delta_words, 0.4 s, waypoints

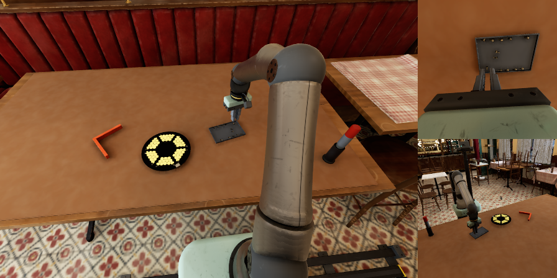R 121 601 628, 0 100 0, -93 0 -38, 11. Base. Camera 652, 0 77 64, 100 0 0

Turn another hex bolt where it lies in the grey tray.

R left 2 up 2 away 9 cw 8 B500500500
